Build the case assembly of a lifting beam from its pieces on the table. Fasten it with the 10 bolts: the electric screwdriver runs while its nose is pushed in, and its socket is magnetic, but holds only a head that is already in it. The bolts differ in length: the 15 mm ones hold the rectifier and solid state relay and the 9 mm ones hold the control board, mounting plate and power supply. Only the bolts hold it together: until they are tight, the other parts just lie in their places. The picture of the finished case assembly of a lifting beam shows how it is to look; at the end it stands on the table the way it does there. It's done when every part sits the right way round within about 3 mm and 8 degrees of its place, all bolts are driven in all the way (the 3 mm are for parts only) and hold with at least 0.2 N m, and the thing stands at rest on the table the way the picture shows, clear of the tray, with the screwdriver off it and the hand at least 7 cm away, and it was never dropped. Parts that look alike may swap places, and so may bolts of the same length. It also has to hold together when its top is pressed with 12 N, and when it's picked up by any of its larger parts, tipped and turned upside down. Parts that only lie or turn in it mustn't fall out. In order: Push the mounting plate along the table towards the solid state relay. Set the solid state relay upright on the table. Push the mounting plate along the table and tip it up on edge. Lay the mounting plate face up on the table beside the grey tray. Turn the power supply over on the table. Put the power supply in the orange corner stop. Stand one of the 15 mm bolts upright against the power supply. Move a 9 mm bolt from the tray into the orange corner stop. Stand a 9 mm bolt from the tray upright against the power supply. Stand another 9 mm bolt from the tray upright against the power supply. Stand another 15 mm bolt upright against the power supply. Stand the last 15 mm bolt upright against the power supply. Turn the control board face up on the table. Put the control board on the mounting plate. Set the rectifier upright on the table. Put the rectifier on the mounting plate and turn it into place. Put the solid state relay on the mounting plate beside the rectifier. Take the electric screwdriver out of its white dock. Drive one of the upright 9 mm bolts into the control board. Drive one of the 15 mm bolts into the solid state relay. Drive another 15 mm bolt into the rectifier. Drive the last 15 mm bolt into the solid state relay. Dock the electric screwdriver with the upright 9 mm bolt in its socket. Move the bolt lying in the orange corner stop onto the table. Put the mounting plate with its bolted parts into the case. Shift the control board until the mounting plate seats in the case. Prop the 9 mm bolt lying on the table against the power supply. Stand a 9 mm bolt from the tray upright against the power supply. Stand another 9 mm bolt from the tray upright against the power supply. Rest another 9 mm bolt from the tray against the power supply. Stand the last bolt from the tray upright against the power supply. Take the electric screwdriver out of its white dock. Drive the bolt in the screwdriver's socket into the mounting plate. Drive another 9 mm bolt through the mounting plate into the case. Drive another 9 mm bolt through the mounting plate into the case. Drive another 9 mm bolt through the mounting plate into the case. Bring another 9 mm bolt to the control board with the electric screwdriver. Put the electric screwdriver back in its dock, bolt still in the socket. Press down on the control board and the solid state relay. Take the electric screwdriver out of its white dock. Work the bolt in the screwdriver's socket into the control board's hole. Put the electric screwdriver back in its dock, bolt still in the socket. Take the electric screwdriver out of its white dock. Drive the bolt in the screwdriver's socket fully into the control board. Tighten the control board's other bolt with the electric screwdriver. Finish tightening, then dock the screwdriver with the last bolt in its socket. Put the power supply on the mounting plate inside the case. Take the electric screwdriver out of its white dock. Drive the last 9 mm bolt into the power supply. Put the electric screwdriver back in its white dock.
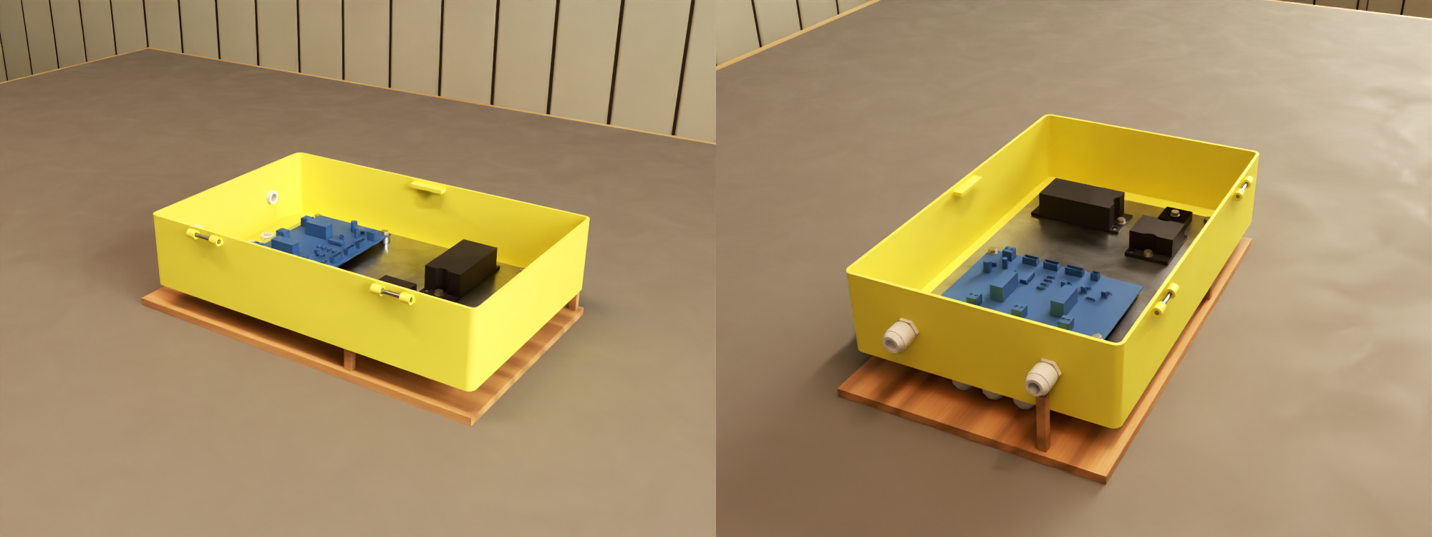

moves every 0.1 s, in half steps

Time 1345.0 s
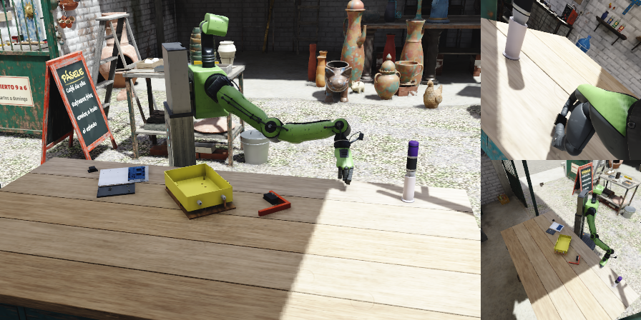C521 R600698696500600499495499400007t518531607i518561608m507545563r490543556e532658750

R498452501e500452500
R500444500e500442500
R500436500e500434500
R500430500e498426501
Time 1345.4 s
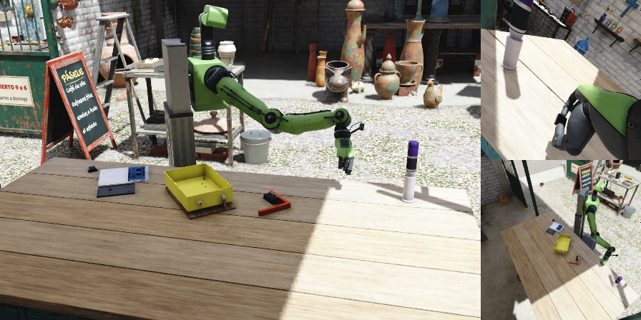C521 R599687696499600500495500400007t518531607i518561608m507545563r490543556e532648749

R500426500e498418501
R499426503e497412504
R499428503e495406504
R498430501e495402504
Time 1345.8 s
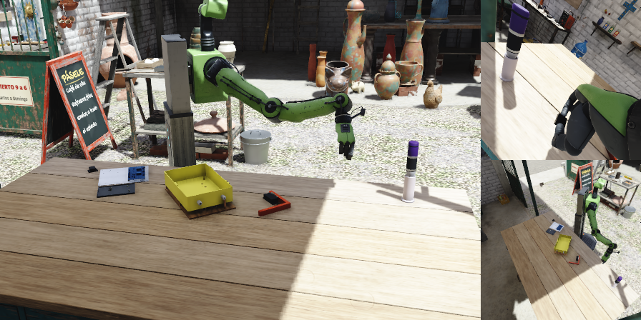C521 R599672696500600501495501400007t518531607i518561608m507545563r490543556e532636749

R500436500e494400507
R501442502e493404508
R499452503e494410510
R499464503e494418510
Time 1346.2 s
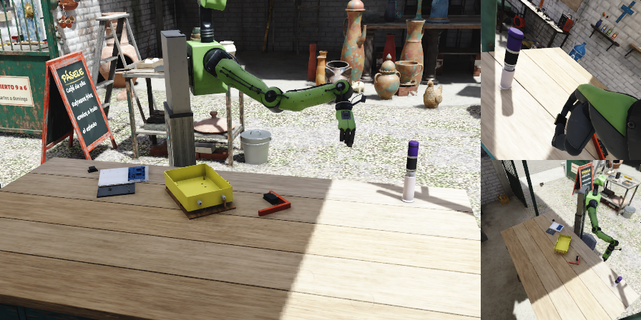C521 R599659696500600501495501400007t518531607i518561608m507545563r490543556e532625749

R499476503e494432510
Re494448510
R501498502e494462507
Re495476504
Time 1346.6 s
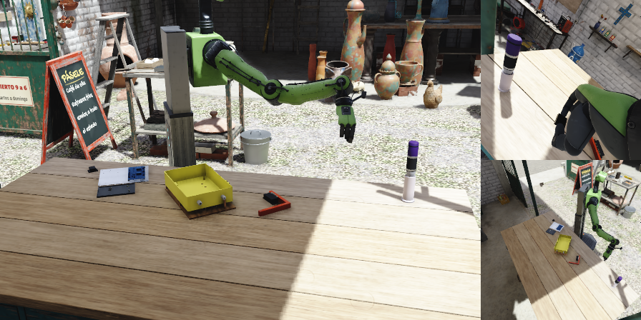C521 R599656696499600500495500400007t518531607i518561608m507545563r490543556e532618749

hold
hold
hold
hold
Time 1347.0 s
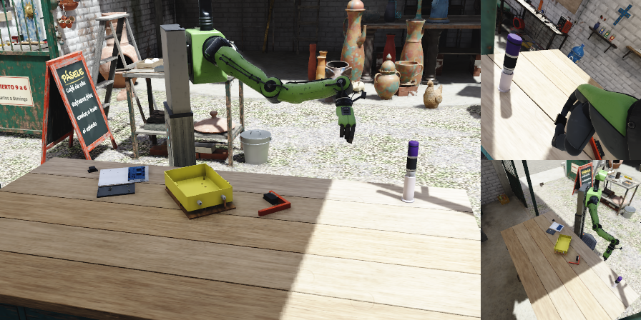C521 R600657696499600499495499400007t518531607i518561608m507545563r490543556e532616750

R500492500
R498484501e500486500
R498472501e500472500
R500460500e500460500
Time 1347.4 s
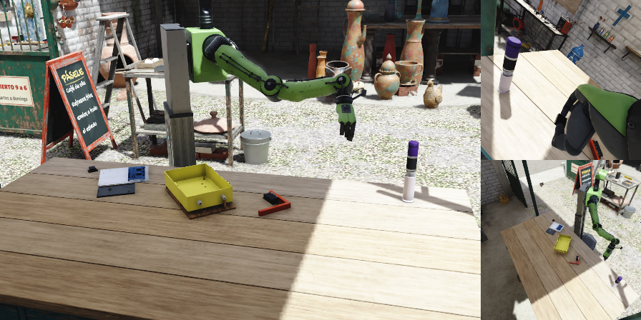C521 R599654696499600499495499400007t518531607i518561608m507545563r490543556e532614750

R501452502e500452500
R501442502e500442500
R500434500e498432501
R498430501e498424501
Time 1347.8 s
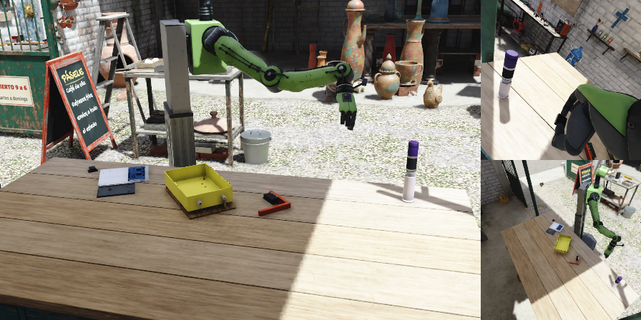C521 R600642696500600500495500400007t518531607i518561608m507545563r490543556e532603749

R498426501e496416502
R498426501e497410504
R498428501e495404504
R501430502e494400507
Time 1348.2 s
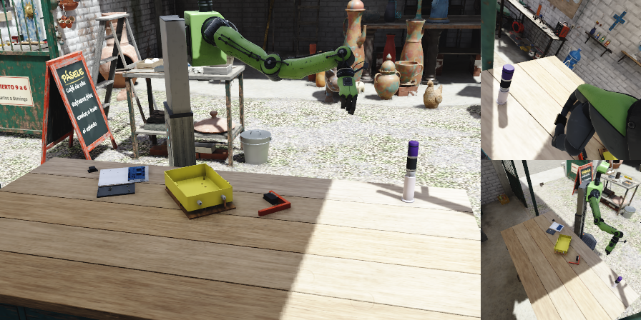C521 R599627696500600501495501400007t518531607i518561608m507545563r490543556e532591749

R501436502e494400507
R499444503e493402508
R499454503e493408508
R499464503e494418510
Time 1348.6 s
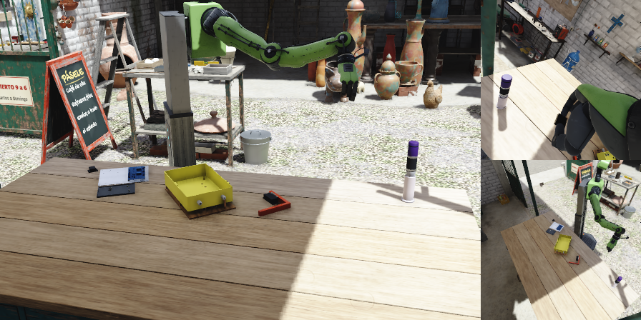C521 R599615696500600501495501400007t518531607i518561608m507545563r490543556e532580749

R499476503e494430510
Rt499508496e493446508
R501498502e494462507
Re495476504
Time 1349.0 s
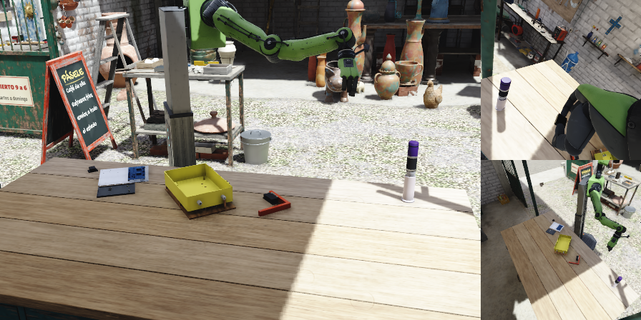C521 R599612696499600500495500400007t517531607i518562608m507545563r490543556e532573749

hold
Rt500508496
hold
hold
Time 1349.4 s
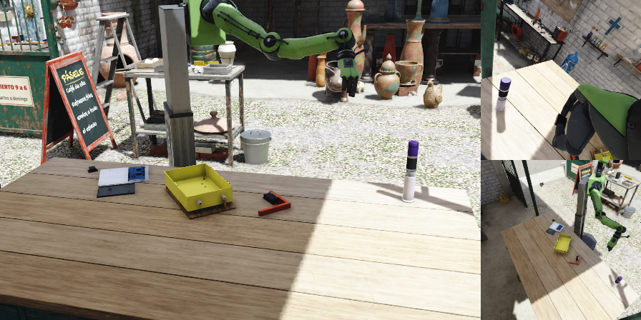C521 R599612696499600499495499400007t517531607i518562608m507545563r490543556e532572750

R497496499 B500500497
R491498491500502500500 B500500490
R483498477498506501500 B500500480
R472498460499508503500 B500500471
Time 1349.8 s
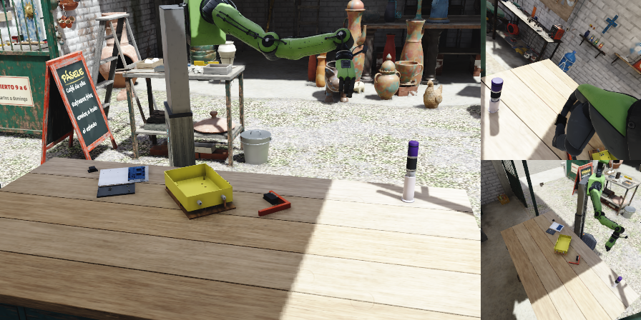C521 R594612691499600499491499400007t517531607i518562608m507545563r490543556e529571747

R464498453499510503500 B500500462
R463498454501510502500 B500500454
R461498459501510502500 B500500447
R462498462501508502500 B500500440
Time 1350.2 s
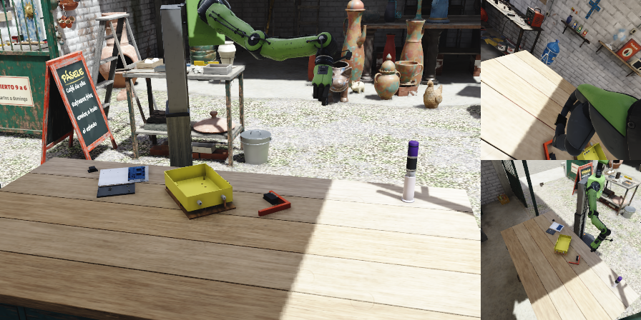C521 R566612664497600500472499404007t517531607i518562608m507545563r490543556e515567735

R462500467501508502500 B500500433
R461498470500508500500 B500500428
R462498476500506500500t501508496 B500500424
R467498482501506502500 B500500420
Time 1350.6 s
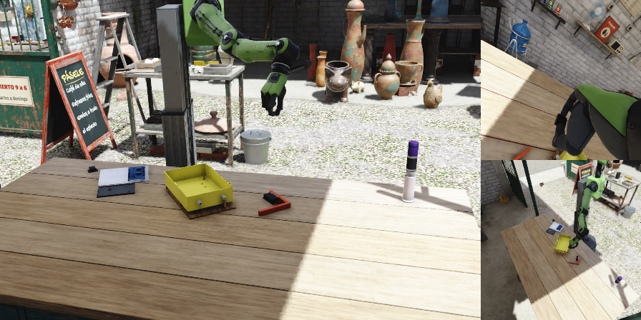C521 R519612639496600501448499415007t517531607i518562608m507545563r490543556e490564721

R470498488 B500500416
R474500492500504500500 B500500414
R480500494t500508496 B500500413
R488498497500502500500 B500500413
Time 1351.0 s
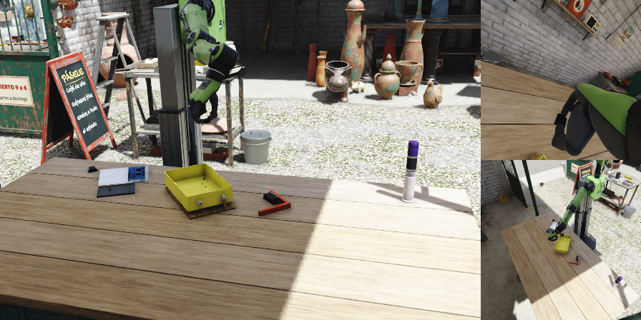C521 R462612626496600503427500432007t517531607i518561608m507545563r490543556e459562714

B500500414
B500500416
R508498503 B500500419
R516498501498498501500 B500500422
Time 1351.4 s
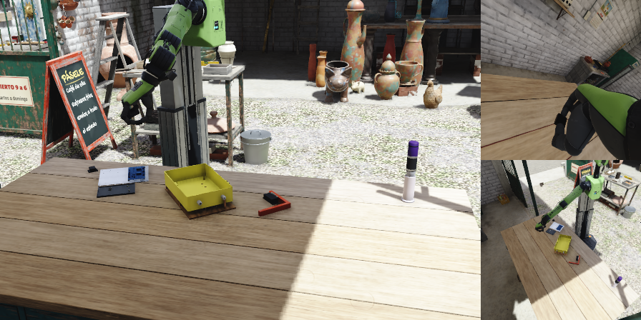C521 R410612629497600504412500452007t517531607i518561608m507545563r490543556e427562714

R522498500 B500500426
R528498498498496501500 B500500432
R536498496500494500500 B500500439
R544500495500494500500 B500500446
